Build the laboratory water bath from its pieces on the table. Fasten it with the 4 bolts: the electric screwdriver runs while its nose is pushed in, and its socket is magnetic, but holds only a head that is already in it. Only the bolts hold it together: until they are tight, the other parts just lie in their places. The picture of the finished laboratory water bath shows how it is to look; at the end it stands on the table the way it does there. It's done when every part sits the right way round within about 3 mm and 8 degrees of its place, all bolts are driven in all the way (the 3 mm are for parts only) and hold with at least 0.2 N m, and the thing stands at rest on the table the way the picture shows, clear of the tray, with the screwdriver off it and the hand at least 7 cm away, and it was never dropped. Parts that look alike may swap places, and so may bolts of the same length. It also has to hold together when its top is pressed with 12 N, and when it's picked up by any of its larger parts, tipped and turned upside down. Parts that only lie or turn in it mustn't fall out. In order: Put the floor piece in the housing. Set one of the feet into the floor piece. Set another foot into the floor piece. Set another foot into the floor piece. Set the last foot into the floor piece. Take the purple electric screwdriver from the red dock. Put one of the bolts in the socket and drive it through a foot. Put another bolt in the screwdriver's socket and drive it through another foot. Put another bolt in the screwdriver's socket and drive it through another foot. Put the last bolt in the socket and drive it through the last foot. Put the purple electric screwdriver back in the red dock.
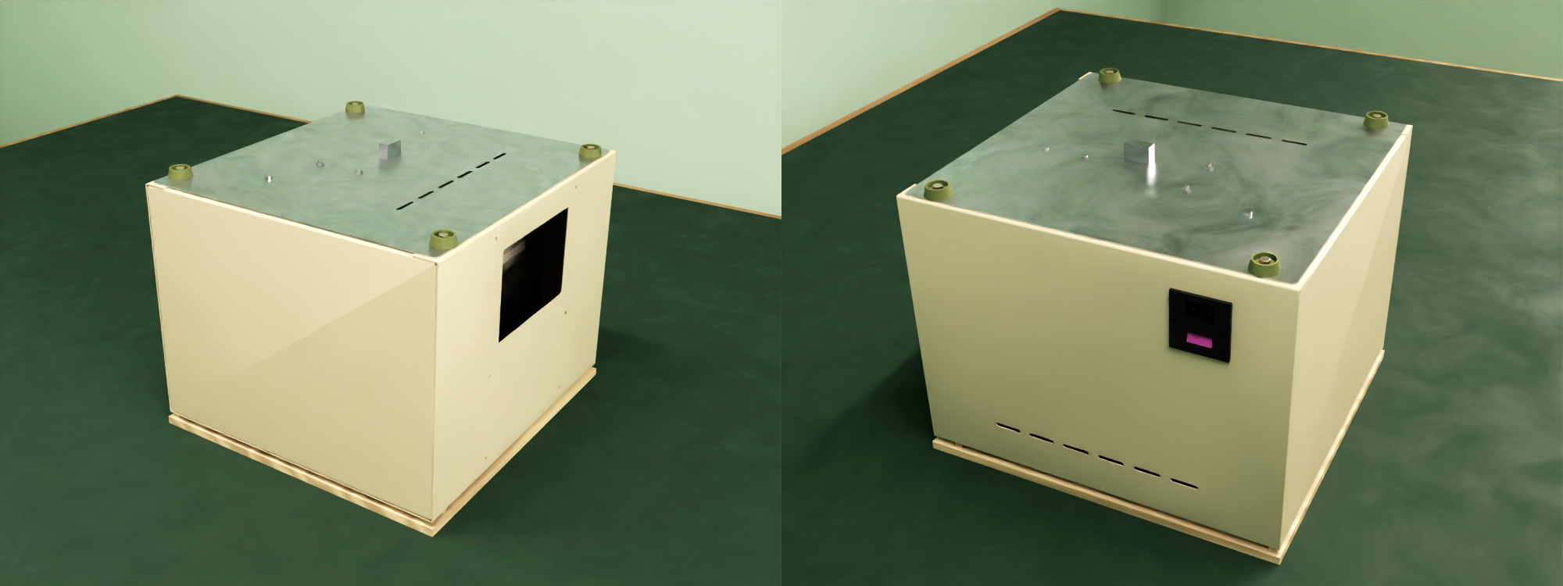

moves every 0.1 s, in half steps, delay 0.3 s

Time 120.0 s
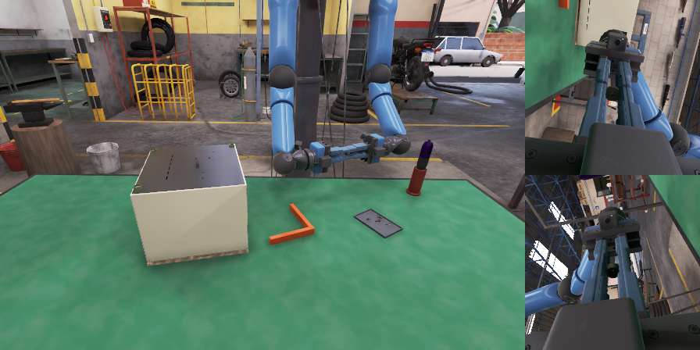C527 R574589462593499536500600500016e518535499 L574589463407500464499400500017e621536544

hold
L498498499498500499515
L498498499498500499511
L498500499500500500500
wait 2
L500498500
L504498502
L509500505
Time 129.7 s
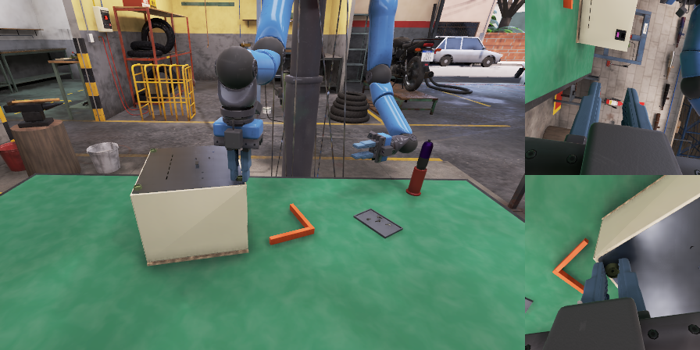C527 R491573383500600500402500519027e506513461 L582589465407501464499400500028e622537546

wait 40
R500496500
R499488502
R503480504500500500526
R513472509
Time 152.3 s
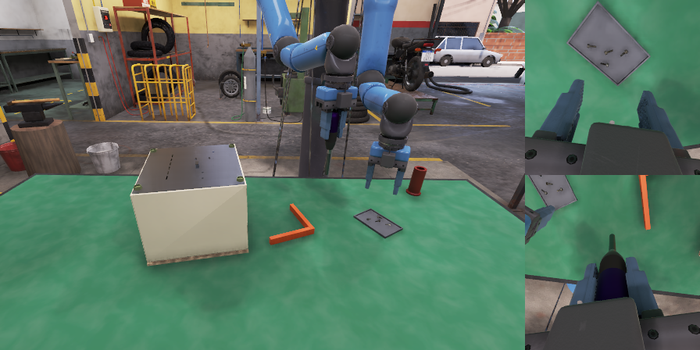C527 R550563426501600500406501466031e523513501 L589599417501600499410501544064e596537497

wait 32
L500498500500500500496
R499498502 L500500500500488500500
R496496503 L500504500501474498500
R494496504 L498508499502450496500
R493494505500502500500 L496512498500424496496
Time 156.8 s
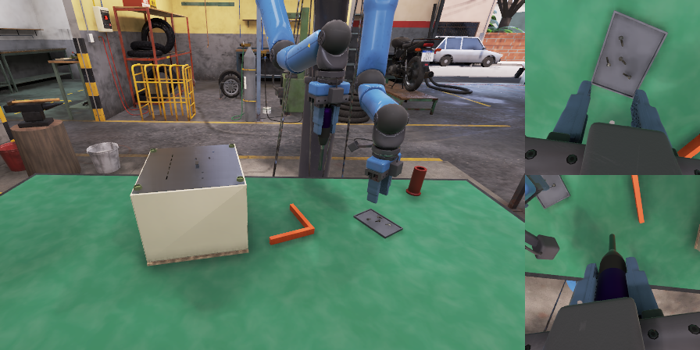C527 R544560429501600500405501469031e520516504 L587606416508600503439508421048e594536492

R487492507500502500500 L495516497492404489500
R491494504 L495514497492412489496
R495494502 L495510497493432492500
R496496503 L496506498494458495496
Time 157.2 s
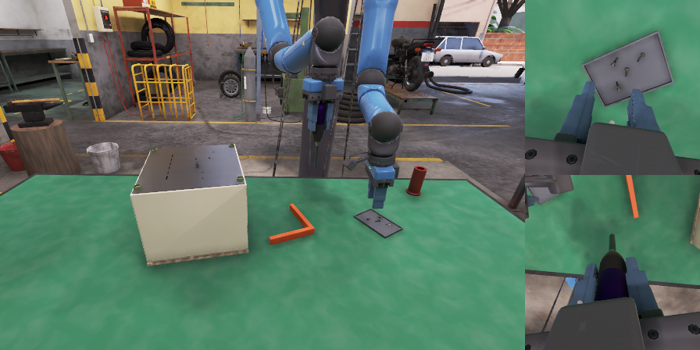C527 R541558430501600500404501471031e518518505 L585609415512599506512504401040e593535488

L500502500497480496500
L500498500500494500496
L500498500
L500500500500500500496
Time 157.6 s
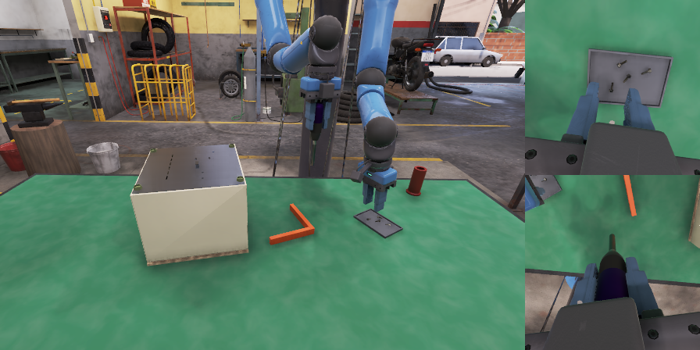C527 R540558431500600500404501471031e518518505 L585611414514599506546499411032e592535486

hold
L500498500500500500496
hold
L499498502500500500496
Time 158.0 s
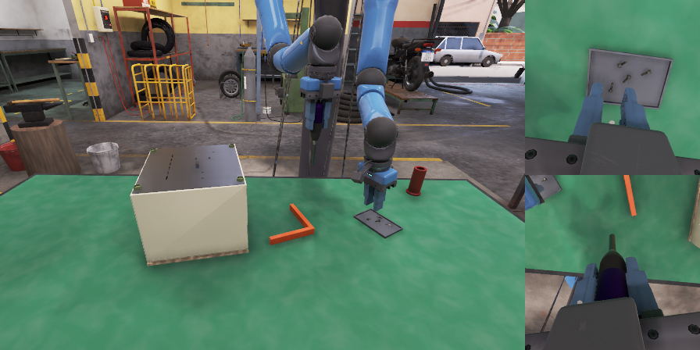C527 R540558431500600500404501471031e518518505 L585611414514599507547499412024e592535486

hold
L502500501
hold
hold
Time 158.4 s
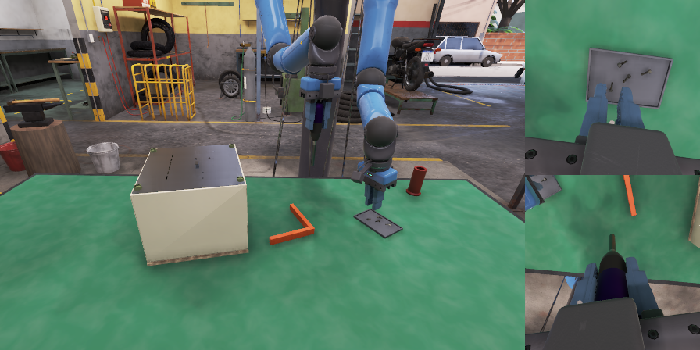C527 R540558431500600500404501471031e518518505 L584611414514599507547499412016e592535486

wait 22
L499500502500500500493
L499504502
L502510501
L504518500
L504528500
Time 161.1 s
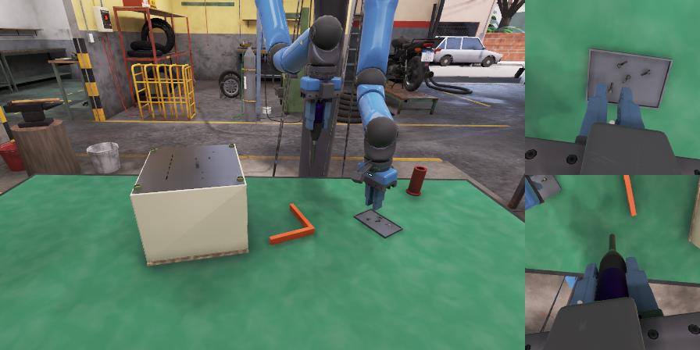C527 R540558431500600500404501471031e518518505 L585611414514599507547499412016e592535486

L504534502
L506534501
L504526500
L502516501
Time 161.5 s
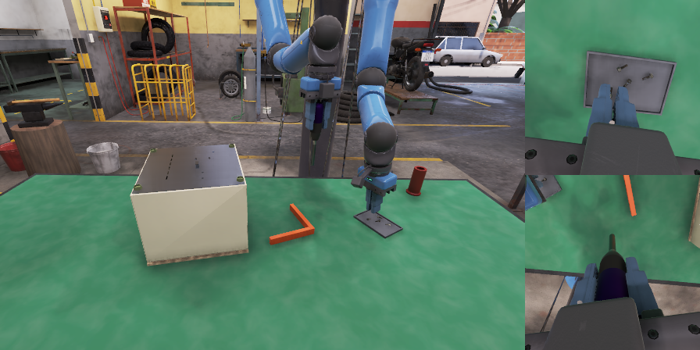C527 R540558431500600500404501471031e518518505 L585615414514599507547499412007e592534485

L501508503
L501504503
hold
L500500500
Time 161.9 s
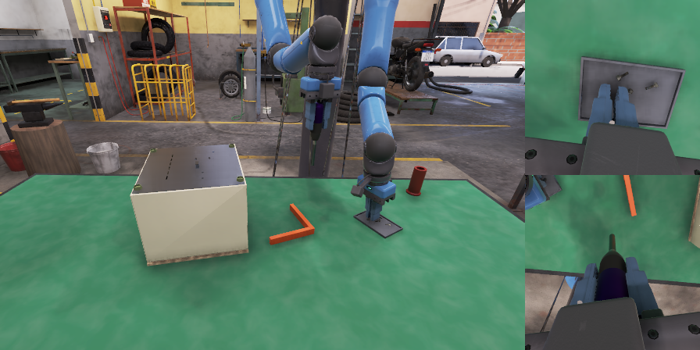C527 R540558431500600500404501471031e518518505 L586622414514599507547499412007e592534483

L500500500500500500497
hold
hold
hold
L500500500500500500497
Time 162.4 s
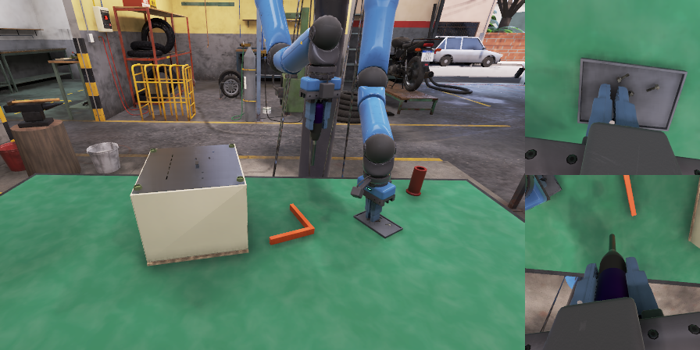C527 R540558431500600500404501471031e518518505 L586622414514599507547499412007e592534483

hold
hold
hold
hold
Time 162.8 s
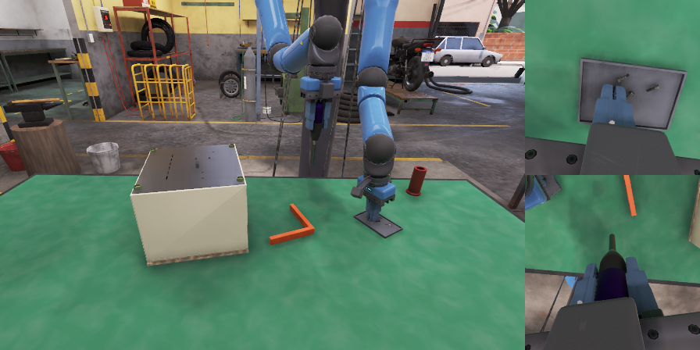C527 R540558431500600500404501471031e518518505 L586622414514599507547499412002e592534483

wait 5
L499498502500500500509
L497490501
L495482502501502503500
L484472505506506510500
L473464513511510522500
L460464520518514536509
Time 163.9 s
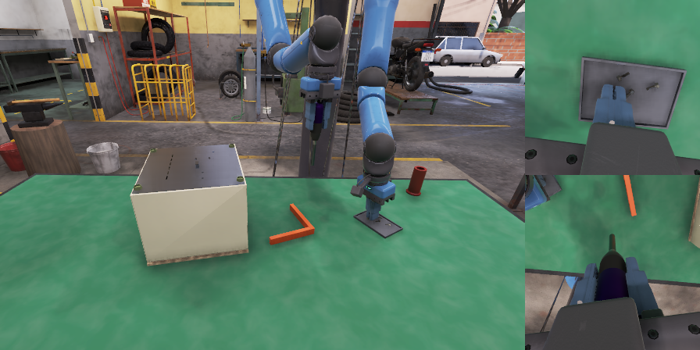C527 R540558431500600500404501471031e518518505 L586621414514599507547500412002e592534483

L451468529522520549500
L447472529520522557500
L449474526517520563500
L452476525511516566500
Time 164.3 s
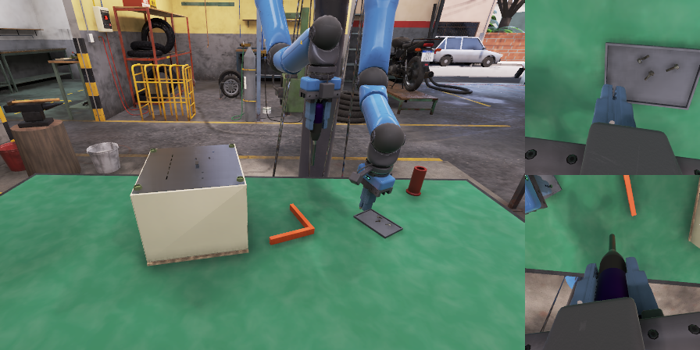C527 R540558431500600500404501471031e518518505 L579614418495598517537518409002e593534484

L454476524506512568500
L457476523501508568500
L457476518494504569500
L458476517486496567500
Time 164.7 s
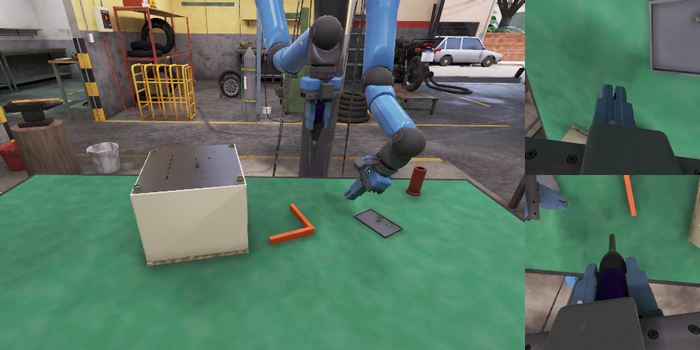C527 R540558431500600500404501471031e518518505 L568609424454583531509539408002e596534481

L461474516483490563500
L458474517480486562500
L456474516475480559500
L453474517473474553500
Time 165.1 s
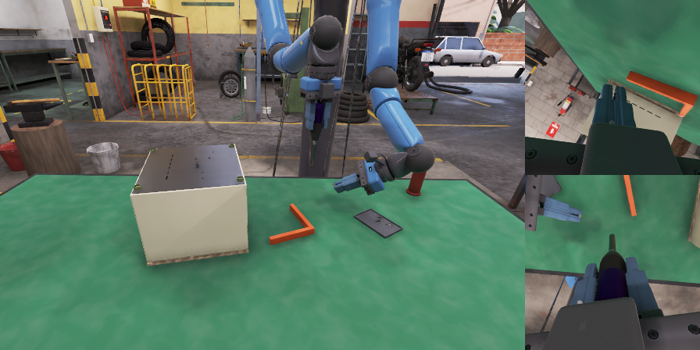C527 R540558431500600500404501471031e518518505 L558604428419552527489532406002e599533481

L452474516474474547500
L452480511479478537500
L455486509486482524500
L467494503
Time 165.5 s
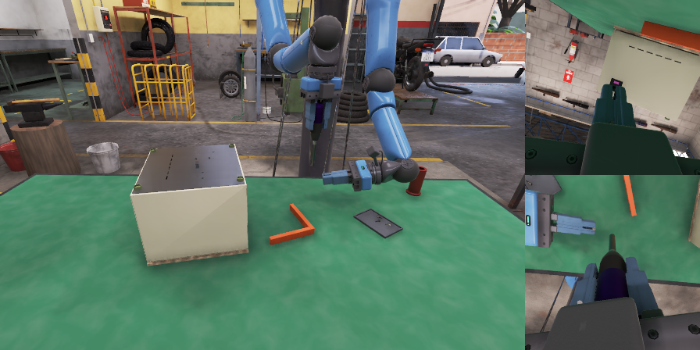C527 R540558431500600500404501471031e518518505 L548598432402516507495509401002e600535486

L479498501498498504500
L491498500
L497500501
hold
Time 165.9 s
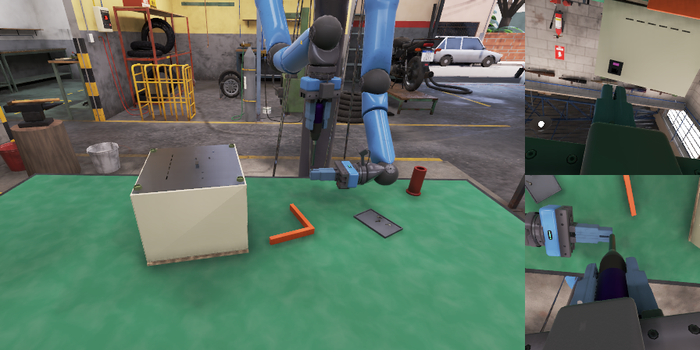C527 R540558431500600500404501471031e518518505 L539596433400501496504500400002e597536489

hold
hold
hold
hold
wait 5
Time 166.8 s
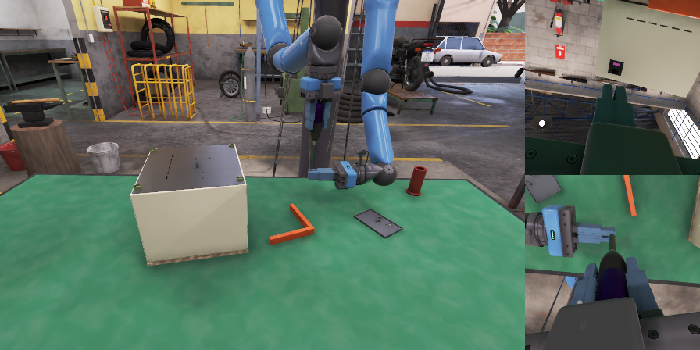C527 R540558431500600500404501471031e518518505 L538596433400500496504500400002e597536489

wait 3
R500502504
R500510509
R501514512
R500512509
R499508506 L500498500
R499506502
R499506502
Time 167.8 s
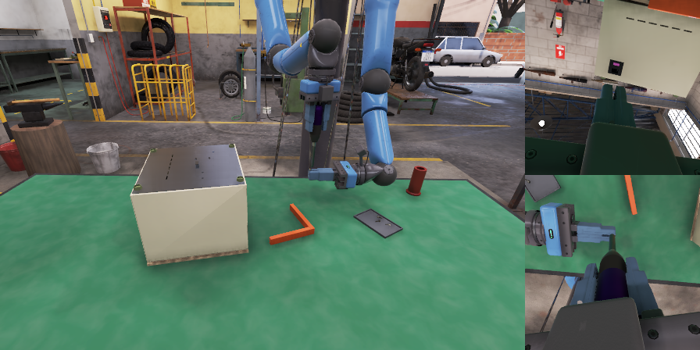C527 R540560433500600500404501471031e517520507 L538596433400500496504500400002e597536489

R497508501
R495510502
R494510504 L500498500499500502509
R494508504499502502500 L500496500
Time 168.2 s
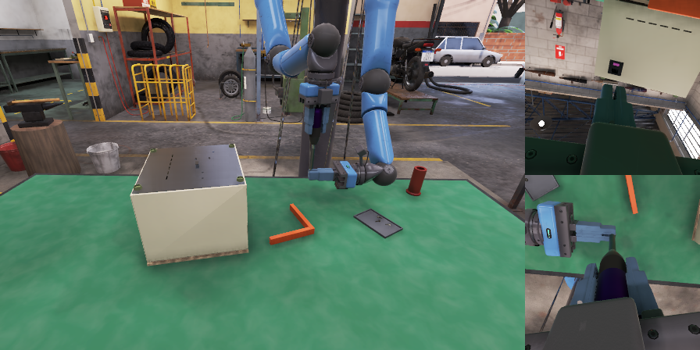C527 R540562433500600500404501471031e517520508 L538596433400501496504500400002e597536489

R496506503
R499498502
R499492502
R499492502 L500496500500498500500
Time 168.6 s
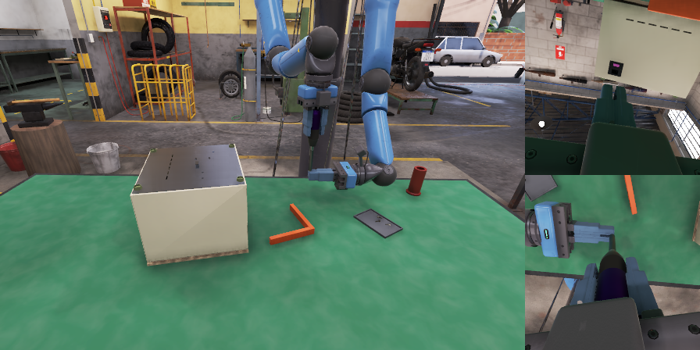C527 R539563433500600500404500471031e517521508 L538596433400501496504500400003e597536488

hold
R500498500
R500502500
R500506500
